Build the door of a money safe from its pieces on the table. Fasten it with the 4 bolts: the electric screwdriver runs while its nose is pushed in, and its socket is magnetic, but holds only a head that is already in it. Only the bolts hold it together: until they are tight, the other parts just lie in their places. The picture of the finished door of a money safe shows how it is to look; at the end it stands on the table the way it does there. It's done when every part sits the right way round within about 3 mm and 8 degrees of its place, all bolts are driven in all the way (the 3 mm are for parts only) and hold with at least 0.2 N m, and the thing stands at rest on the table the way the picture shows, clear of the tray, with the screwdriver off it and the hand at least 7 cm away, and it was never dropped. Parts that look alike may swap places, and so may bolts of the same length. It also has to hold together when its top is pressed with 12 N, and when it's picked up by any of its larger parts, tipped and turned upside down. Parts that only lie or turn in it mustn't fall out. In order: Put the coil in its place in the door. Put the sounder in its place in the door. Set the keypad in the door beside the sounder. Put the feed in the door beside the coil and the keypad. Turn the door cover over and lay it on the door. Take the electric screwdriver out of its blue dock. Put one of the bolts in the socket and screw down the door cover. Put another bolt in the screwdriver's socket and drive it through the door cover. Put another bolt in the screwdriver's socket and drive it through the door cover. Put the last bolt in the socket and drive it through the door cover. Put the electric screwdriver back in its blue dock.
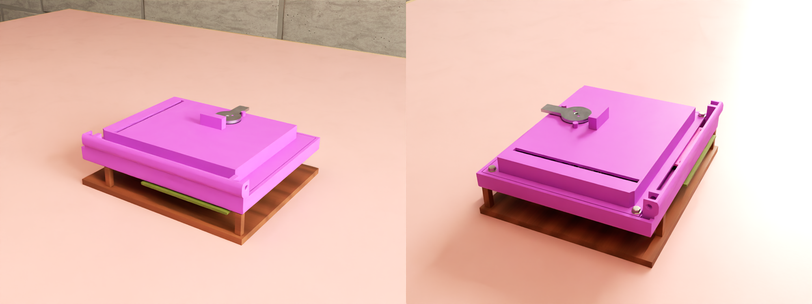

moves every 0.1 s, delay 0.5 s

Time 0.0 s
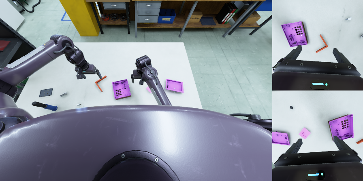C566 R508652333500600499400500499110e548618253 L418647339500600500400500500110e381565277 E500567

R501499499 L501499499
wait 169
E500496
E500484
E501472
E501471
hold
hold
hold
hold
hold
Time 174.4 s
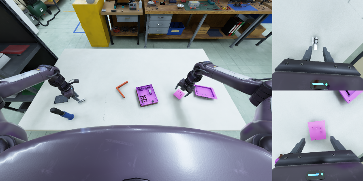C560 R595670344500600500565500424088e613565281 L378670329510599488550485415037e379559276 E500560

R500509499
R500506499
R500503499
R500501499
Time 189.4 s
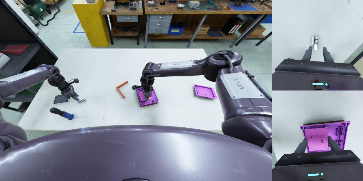C560 R517666333500600499477501597070e576559308 L379669329510599488550485415037e379559275 E500560

R501509499
R501509499
R501508499
R501506499
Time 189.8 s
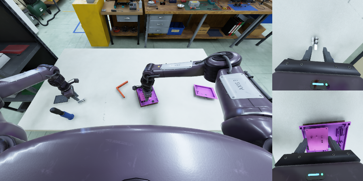C560 R517669333499600500476500597070e576560308 L379669329510599488550485415037e379559275 E500560

R501505499
hold
hold
hold
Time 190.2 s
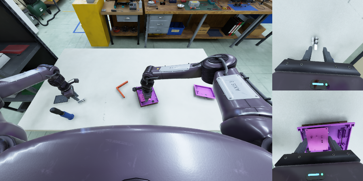C560 R517673333499600500476500597070e575562308 L379669329510599488550485415037e379559275 E500560

hold
hold
hold
hold
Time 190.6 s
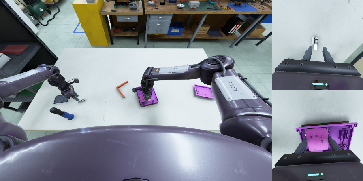C560 R517675333499600500476500597070e574563308 L379669329510599488550485415037e379559275 E500560

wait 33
R500501499
R500502499
R501502499
R501501499
R501501499
hold
R500500500
R500500499
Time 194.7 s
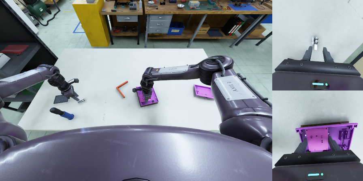C560 R517675333499600500476500597070e574564308 L379669329510599488550485415037e379559275 E500560

hold
R500500498
R501500497
hold
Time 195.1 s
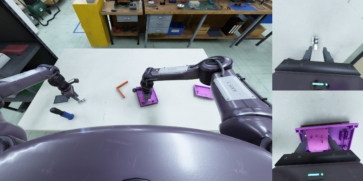C560 R517676333500600500476500597070e573564308 L379669329510599488550485415037e379559275 E500560

R502501498
R502501499
R502501500
hold
R501501500
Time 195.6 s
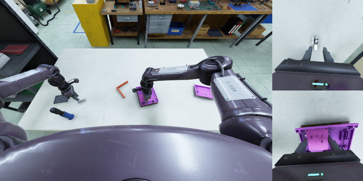C560 R517676333500600500476500597070e574564308 L379669329510599488550485415037e379559275 E500560

R501502499
R501503499
R501504499
R501499499
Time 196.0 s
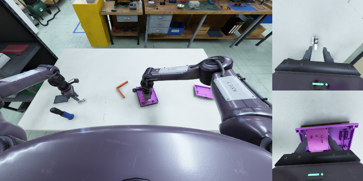C560 R517676333499600500476500597070e574564308 L379669329510599488550485415037e379559276 E500560

hold
hold
hold
hold
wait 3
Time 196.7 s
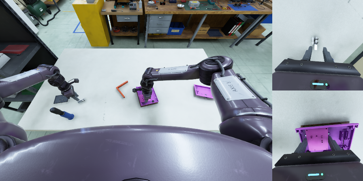C560 R517676333499600500476500597070e574564308 L379669329510599488550485415037e380559275 E500560

hold
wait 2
R501500499
R502500500
hold
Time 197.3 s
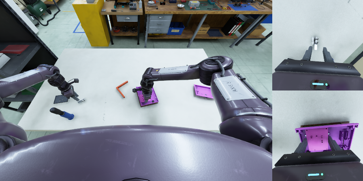C560 R517676333499600500476500597070e574564308 L379669329510599488550485415037e379559275 E500560

R502500499
hold
R501500500
R501500499
hold
R501500499
R501500499
R500501499
R500502499
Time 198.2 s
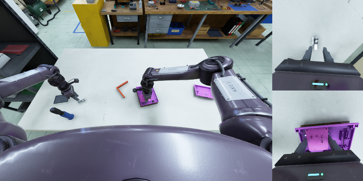C560 R517676333499600500476500597070e574564308 L379669329510599488550485415037e380559275 E500560

R501502499
R501502499
R501502499
hold
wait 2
